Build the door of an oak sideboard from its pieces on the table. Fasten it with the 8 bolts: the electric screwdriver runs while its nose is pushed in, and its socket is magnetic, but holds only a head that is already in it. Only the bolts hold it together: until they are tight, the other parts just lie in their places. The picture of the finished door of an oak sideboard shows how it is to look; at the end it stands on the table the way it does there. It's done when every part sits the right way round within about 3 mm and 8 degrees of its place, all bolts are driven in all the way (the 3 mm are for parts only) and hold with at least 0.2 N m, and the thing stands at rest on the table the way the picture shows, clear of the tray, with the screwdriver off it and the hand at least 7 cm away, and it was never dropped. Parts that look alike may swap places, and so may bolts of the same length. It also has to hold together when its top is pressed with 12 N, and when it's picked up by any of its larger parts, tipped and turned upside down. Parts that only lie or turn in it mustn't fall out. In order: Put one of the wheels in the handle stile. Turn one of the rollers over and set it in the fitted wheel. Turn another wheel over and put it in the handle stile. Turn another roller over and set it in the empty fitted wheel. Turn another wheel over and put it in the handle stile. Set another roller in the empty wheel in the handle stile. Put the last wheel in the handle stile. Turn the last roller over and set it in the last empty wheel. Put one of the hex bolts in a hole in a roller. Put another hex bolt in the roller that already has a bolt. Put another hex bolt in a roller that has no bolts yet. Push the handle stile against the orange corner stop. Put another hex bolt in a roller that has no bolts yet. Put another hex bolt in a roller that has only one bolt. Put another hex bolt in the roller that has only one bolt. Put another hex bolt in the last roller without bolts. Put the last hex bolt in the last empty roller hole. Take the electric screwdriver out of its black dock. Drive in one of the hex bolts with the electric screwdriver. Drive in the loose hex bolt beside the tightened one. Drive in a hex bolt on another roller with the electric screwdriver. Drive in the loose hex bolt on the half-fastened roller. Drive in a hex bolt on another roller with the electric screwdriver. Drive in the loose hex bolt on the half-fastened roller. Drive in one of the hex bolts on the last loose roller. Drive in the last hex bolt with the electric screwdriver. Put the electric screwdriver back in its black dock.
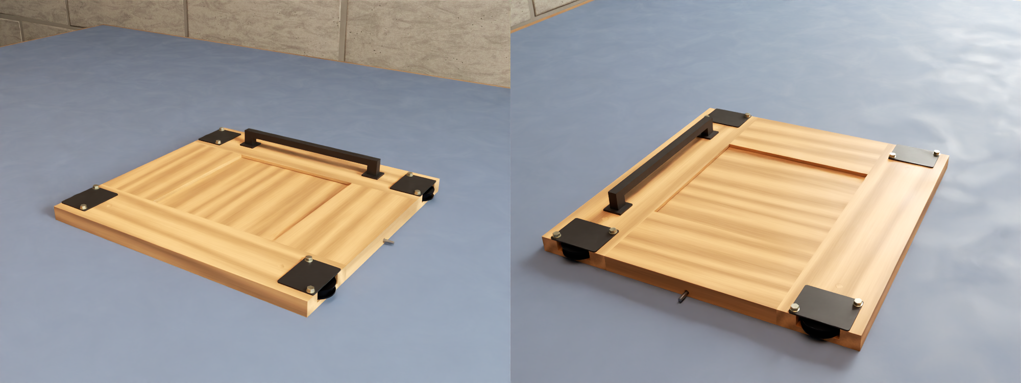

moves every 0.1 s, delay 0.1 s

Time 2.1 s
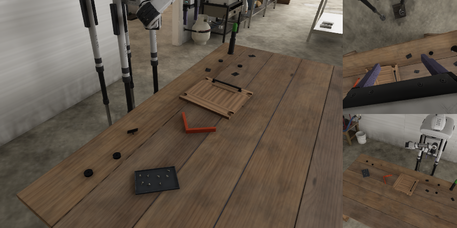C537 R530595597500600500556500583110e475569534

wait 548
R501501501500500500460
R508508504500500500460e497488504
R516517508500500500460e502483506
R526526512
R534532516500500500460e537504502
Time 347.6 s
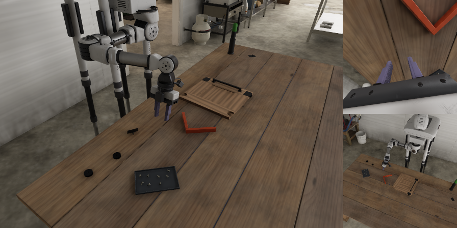C537 R487652441487597481583500444042e411593487

B490454500
B490454500
B490455500
B490456500
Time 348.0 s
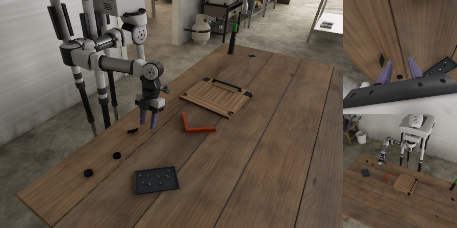C537 R473652427487597481583500444042e397593473

B491458500
B491460500
B492462500
B492465501
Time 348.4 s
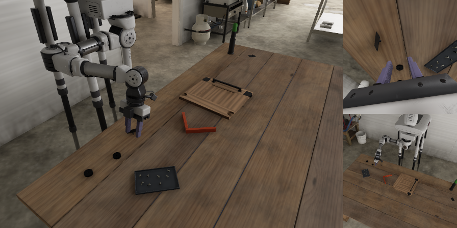C537 R461652416487597481583500444042e385593462

B493469500
B494474500
B495478500
B496482500
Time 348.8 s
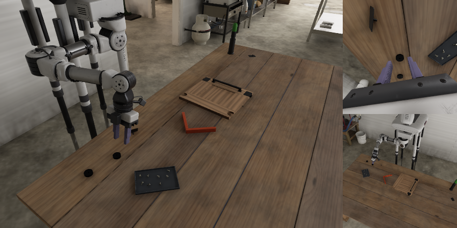C537 R452652408487597481583500444042e376593454

B497487500
B499492500
hold
hold
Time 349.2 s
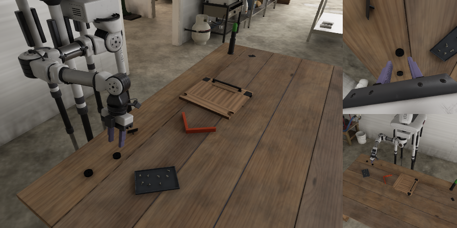C537 R450652405487597481583500444042e374593451

hold
hold
hold
hold
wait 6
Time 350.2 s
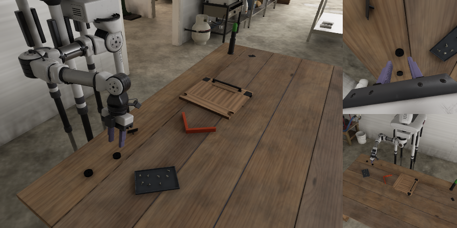C537 R450652405487597481583500444042e374593451

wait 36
R500502499498500501500
R499505498495500503500
R498508498491500506500
R498511497487500509500
R498513497485500511500
